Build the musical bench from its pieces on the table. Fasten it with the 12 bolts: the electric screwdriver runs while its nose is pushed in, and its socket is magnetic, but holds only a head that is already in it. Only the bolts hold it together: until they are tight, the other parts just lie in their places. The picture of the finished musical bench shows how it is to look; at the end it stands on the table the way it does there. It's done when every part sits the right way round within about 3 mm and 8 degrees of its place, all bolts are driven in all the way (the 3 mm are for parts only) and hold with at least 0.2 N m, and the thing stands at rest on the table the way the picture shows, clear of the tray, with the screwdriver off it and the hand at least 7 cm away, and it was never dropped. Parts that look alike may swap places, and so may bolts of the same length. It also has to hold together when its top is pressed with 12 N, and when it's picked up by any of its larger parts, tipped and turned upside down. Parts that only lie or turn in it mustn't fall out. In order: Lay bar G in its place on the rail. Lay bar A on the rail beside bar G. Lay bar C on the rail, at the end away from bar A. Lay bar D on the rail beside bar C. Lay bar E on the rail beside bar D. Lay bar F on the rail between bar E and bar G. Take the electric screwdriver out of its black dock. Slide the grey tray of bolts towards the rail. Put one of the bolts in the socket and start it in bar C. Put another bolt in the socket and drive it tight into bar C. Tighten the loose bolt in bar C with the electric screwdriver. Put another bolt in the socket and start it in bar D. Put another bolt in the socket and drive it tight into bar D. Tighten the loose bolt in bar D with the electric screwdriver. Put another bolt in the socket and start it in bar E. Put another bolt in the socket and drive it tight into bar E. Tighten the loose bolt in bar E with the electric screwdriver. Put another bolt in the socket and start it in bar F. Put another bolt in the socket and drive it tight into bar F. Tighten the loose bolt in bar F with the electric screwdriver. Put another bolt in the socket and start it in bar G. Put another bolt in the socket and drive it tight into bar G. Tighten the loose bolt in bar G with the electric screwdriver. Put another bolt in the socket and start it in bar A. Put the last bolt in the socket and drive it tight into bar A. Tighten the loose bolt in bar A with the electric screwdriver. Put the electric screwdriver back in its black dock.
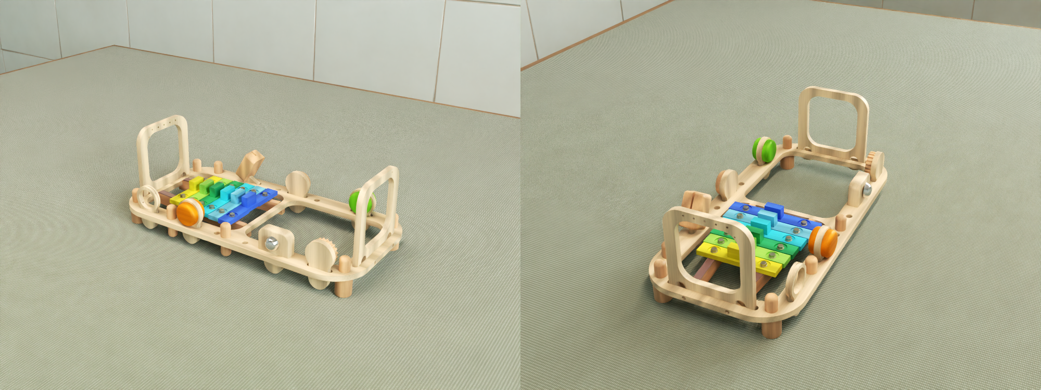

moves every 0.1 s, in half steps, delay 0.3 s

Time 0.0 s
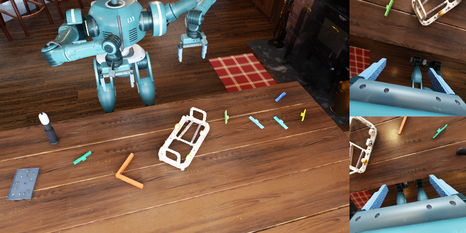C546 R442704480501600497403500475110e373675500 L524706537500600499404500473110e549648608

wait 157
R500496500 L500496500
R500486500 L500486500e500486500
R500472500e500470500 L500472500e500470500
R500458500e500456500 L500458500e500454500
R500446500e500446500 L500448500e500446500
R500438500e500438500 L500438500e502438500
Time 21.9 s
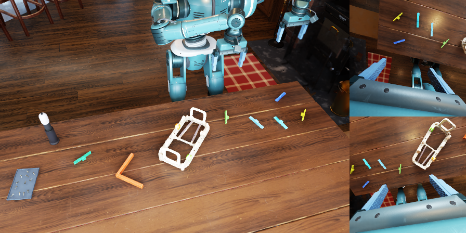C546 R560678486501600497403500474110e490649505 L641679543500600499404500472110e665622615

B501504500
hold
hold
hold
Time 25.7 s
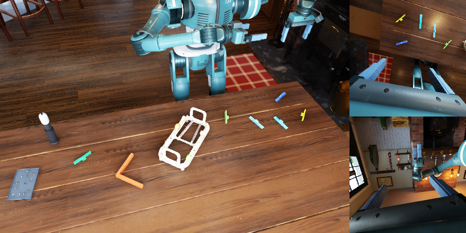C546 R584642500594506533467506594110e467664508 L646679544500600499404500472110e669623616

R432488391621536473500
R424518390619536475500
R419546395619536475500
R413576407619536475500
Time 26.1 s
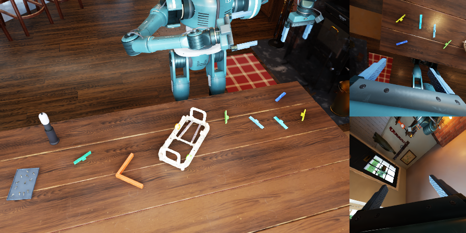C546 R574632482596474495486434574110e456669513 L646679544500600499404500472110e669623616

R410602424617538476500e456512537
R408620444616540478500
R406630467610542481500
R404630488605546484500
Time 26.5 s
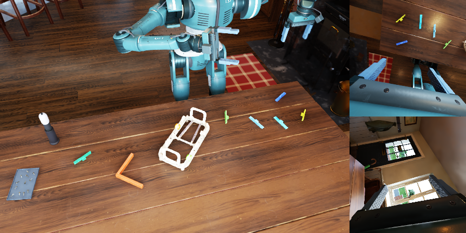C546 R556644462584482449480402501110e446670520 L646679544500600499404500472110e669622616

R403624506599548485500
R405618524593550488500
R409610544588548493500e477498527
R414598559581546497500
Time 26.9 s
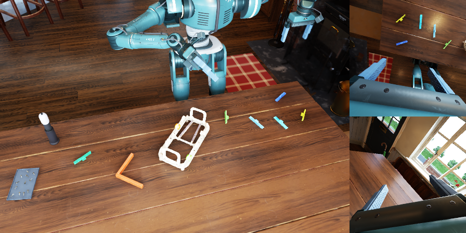C546 R537670457564523427457431441110e437671528 L646679544500600499404500472110e670622616

R416586573575546500500
R422574582568544505500
R429562587563542508500
R433550586557538510500
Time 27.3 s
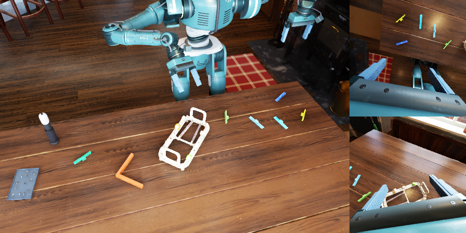C546 R518691467541565436431476431110e431670534 L646679544500600499404500472110e670622616

R439536585551534511500
R444526582545530514500
R451518575539526515500
R457512565535522514500
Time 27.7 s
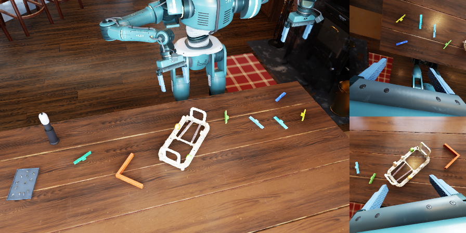C546 R503703485522590461414499450110e427668540 L646679544500600499404500472110e670622616

R464506556529518511500
R472502546522514510500
R479500537518510509500
R484500525514506508500
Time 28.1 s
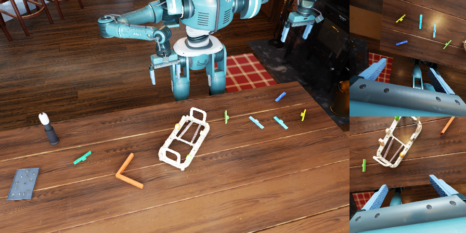C546 R493707500507599485406502467110e425666544 L646679544500600499404500472110e670622616

R490500514507504505500
R495500507
hold
hold
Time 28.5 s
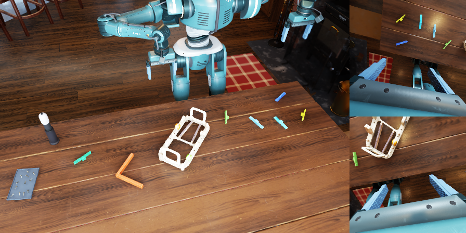C546 R489707507501600496404500474110e424665545 L646679544500600499404500472110e670622616

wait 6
L498500500498498502500
L494502499498492509500
L487506496495486515500e504506511
Re502506498 L482506493492478522500
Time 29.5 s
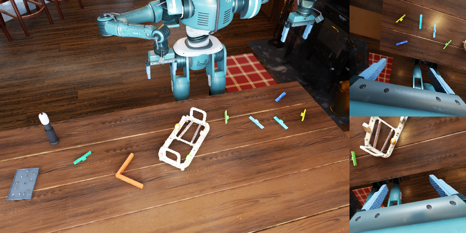C546 R489707507500600496403500474110e423665545 L646679544500600499404500472110e670622616

R500500500 L474504493490470531500e509518525
Re502506500 L469504488487464539500e512522530
L464498482487458547500e512528532
L457492476489450557500e513544534
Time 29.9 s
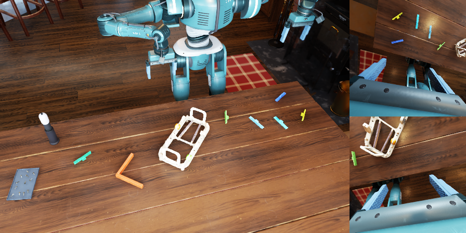C546 R489707507501600496403500474110e424665545 L643680543490599495408489463110e671624618

L455480468490444565500e515550534
L454470460494440574500e516556532
L458458453498438584500e515564528
L466448448504438595500e515574524
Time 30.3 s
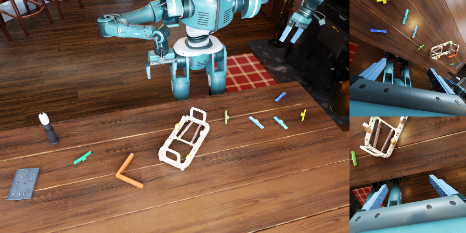C546 R489707507501600496403500474110e424666545 L635680539462590479432457440110e673631625

L475436442510438604500e513582516
L486432436517440613500
L499434433527446621500
L511444429537452629500e506590480
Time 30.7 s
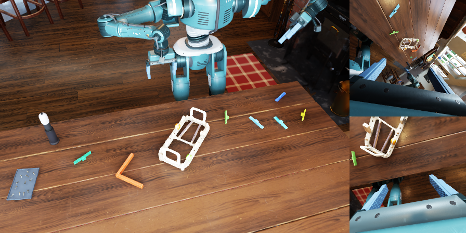C546 R489707507501600496403500474110e424666545 L626671529432557453498435424110e676643630

L516460426546460632500e504590467
L509480421552470633500e501586451
L496506417562480633500
L476534417571490629500
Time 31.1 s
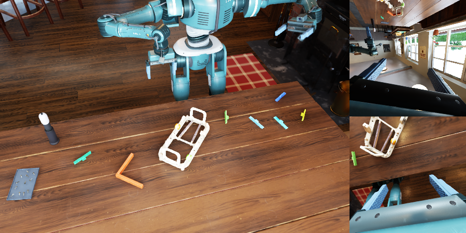C546 R489707507501600496403500474110e424665545 L625657515430505429570483431110e678662629

L450560422579496623500
L427580426586500610500
L413594429589500591500e478534396
L414602431586496567500
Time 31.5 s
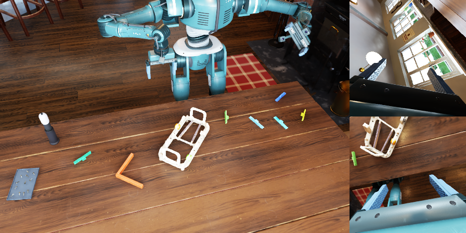C546 R489707507500600496403499474110e424666545 L624657498452482414550575456110e678678617

L419608436583492541500e464512387
L421604448579494520500
L420596464576498506500
L416590488575502496500e451468393
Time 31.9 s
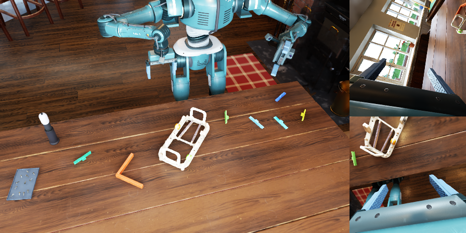C546 R489707507500600496403499474110e424666545 L607675483458508409487598514110e673686595

L418578509571504486500
L428564526565506479500e445450413
L437550541561508476500e444444421
L450538548554508471500e444442431
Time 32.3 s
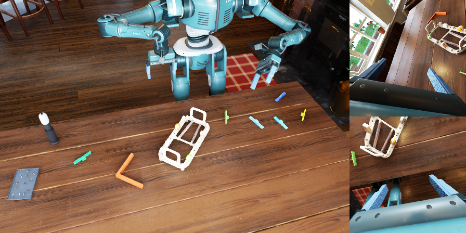C546 R489707507500600496403499474110e424666545 L590697475458552425478574564110e664683572

L461528552549508470500
L473512550543508469500e446448451
Re500494500 L483506548539508470500e450448461
L490498545534506473500e455452468
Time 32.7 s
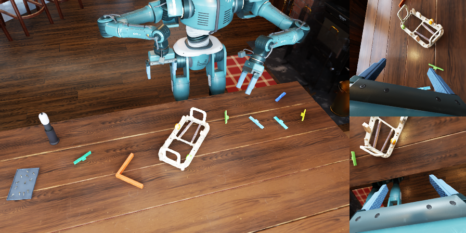C546 R489708507500600497403499474110e424666545 L576709483467585458492542591110e652673555

Re500494502 L495496540528504476500
L498494533522502477500
L499490525515502483500
L499496518512502488500
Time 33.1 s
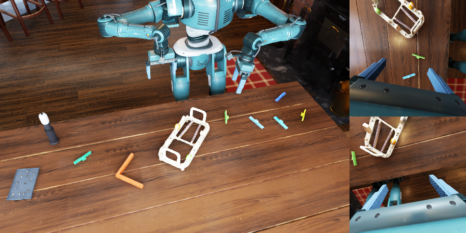C546 R489707507500600496403499474110e424666545 L572711494485598486503515599110e642662546

L502496510507502493500e487486494
Re500500500
L500498500502500500500
hold
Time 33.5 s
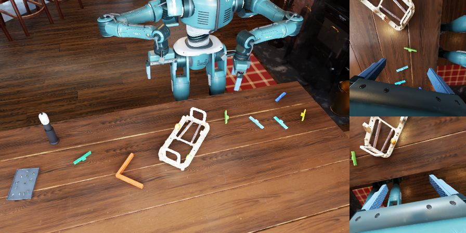C546 R489707507500600497403500474110e424666545 L572710500498600499505501600110e636658543

L500502500500500500500
L500500500
hold
hold
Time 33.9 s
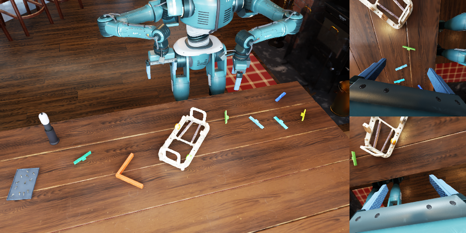C546 R489707507500600496403500474110e424666545 L573709500499600501506499600110e635655543

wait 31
L500504500
L500512500
L498528500
L498544502
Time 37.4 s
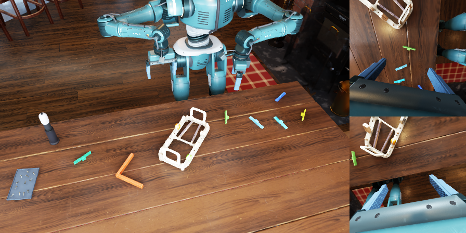C546 R489707507500600496403500474110e424666545 L573710500499600500506500600110e635656543

L500560502
L502570500
L500576498
L498580500
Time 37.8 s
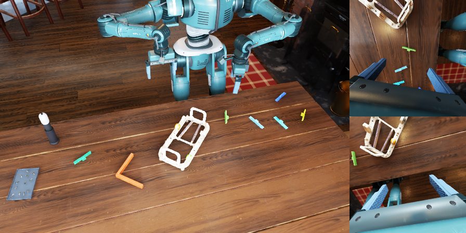C546 R489707507500600496403500474110e424666545 L572716501499600500506500600110e635658543

L500582500
L502582502
L502582500
L502580500e492536502
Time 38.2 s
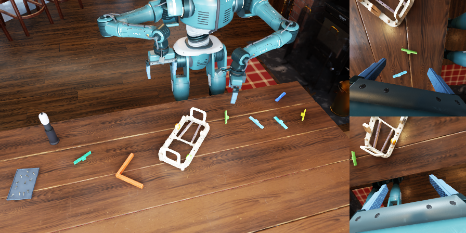C546 R489707507500600496403500474110e424666545 L572733501499600500506500600110e635667543

Re500500500 L500576500
L500566500
L498550498498500500500
L500538498
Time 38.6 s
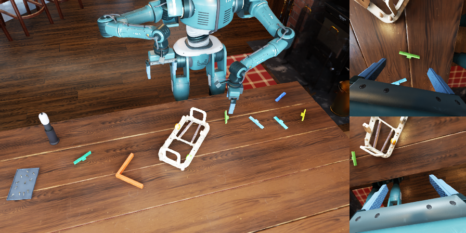C546 R489708507500600496403500474110e424666545 L573750501499600500506500600110e633676544

L500520498
hold
hold
L500500500
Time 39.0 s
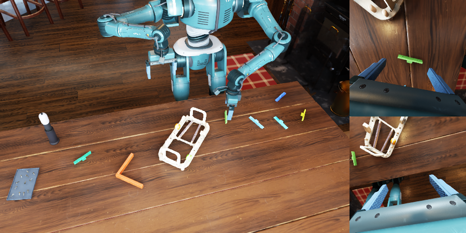C546 R489707507500600496403500474110e424666545 L573760500499600500506500600110e631681544

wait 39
R502500500500498500460 L500502500
R512504498498492498460 L500506502
R526508497496484499460 L499514504500502500500
R544516496493472497460 L499524506
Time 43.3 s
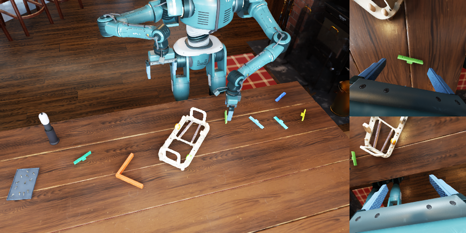C546 R489707507500600496403500474110e424666545 L572760500499600500506500600110e630682544

R564522494491460496460 L502534508500502500500
R584526494488448492460 L502538508500502500500
R597528496486440490465e545536447 L499536506500502500500
R603530497485436487500 L498530502
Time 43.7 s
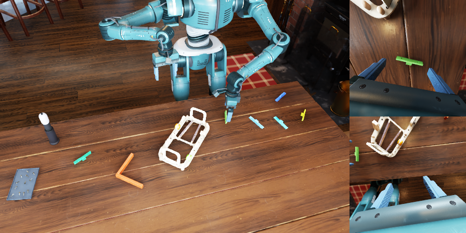C546 R495710507503600493409500460075e426668542 L572764501499600500506500600110e630683545

R603530495482438481500 L500524502
R603530497480438471500 L500516500
R606530498481438463500 L500512500500500500460
R610528499484438456500 L500508500500500500460
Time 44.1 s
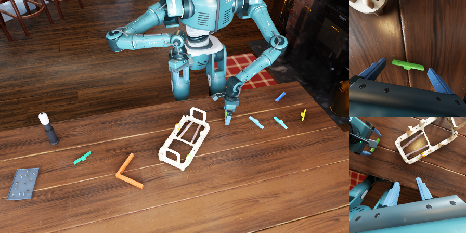C546 R516716506515598487434500425039e435676531 L572771502499600500508500600110e629688546

R612528501487438452500 L500504502500500500460
R611526505490440449500 L500502500500500500460
R605524506496442448500 L500500500500500500460
R593520505499450453500 L500500500500500500490
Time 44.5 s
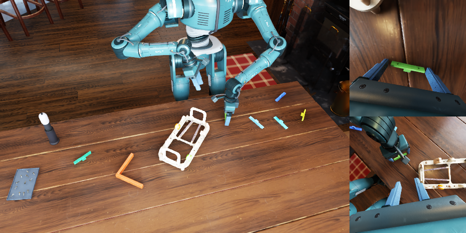C546 R538722507546588489474502403036e440684529 L572774502499600500508500600094e628689546

R572516503503462463500 L500498500500500500490
R539510503502478479500 L502494500500500500490
R512504500500492492500 L502492500
hold
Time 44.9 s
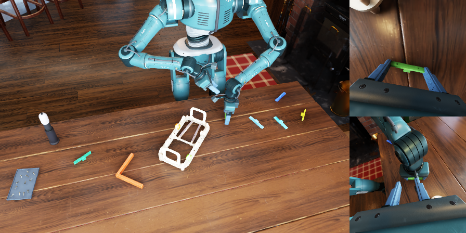C546 R558726508573567511514501401036e448695528 L572774502499600500508500600085e628689546

hold
hold
hold
hold
hold
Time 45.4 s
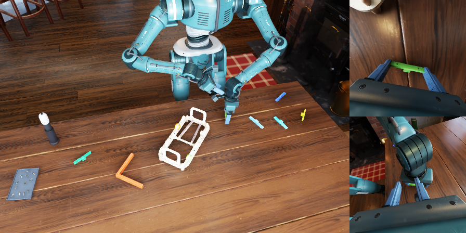C546 R561727508576562517521501402036e451698527 L573772502499600500508500600085e629689546

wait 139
R496498501
R485496497
R470492492502498498500
R448488483501496496500 L500496500
R431486479501494496500 L498492500
R424484478501494496500 L498482500500498500500
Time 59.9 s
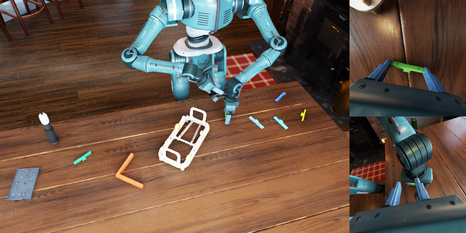C546 R560727508576562517521501402036e450698528 L573772502499600500508500600085e629689546

R431484481503494495500e461470522 L500472500500492500500
R448488483501496496500 L502460502500478498500
R467490488 L503456506501460496500e509476494
R485496495 L503460507501438496500
